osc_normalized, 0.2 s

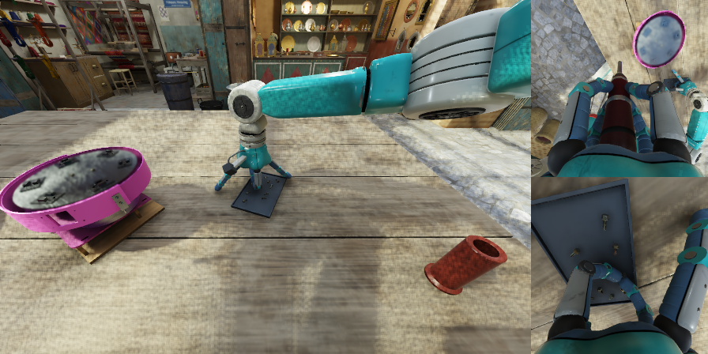R 506 -127 1, 0 0 -100, 100 -9 0, 0, tips 0 -6 110, 96 0 108, 0 6 110, -95 0 109. L 370 272 410, 0 0 -100, 100 0 0, 23, tips 0 19 122, 20 0 123, 0 -17 122, -16 0 123. Base. Head -20 38. Camera 157 -29 313, 74 -27 -62, -34 -94 0

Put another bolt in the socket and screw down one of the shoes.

[0.001, 0.000, 0.027, 0.000, 0.000, 0.000, 1.00, 0.000, 0.011, -0.005, -0.010, 0.000, 0.009, 0.000, -0.010, -0.008, 0.015, 0.000, 0.016, 0.000, 0.000, 0.000, 0.000, 0.000, 0.000, 0.88, 0.000, 0.000, 0.000, 0.000, 0.000, 0.006, 0.000, 0.000, 0.000, 0.000, 0.000, 0.000, 0.000, 0.000, 0.000, 0.000, 0.000]
